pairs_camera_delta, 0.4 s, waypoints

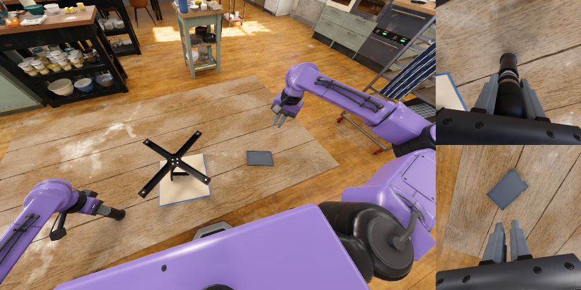R 257 -94 623, 0 56 83, -82 -47 31, 13. L -455 254 569, 0 55 83, -99 -14 9, 34. Base. Camera 745, 0 -56 -83

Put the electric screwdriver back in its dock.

R: position x=+0 y=+0 z=+0 | L: position x=+0 y=+0 z=+0 grip=+38 | base forward=+0 left=+0 turn_left=+0.0
